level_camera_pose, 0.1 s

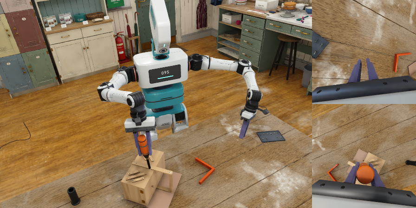R -111 781 803, 6 98 -21, -100 8 7, 37. L 440 991 1112, -22 96 -18, -59 -27 -76, 20. Base. Camera 1854, -4 55 84, 100 8 0
R472695451506598479400508507037 L610748528478596482441473424020 B500500500

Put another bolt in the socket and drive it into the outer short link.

R466695447500597475400501506000 L616749530481597484460478411023
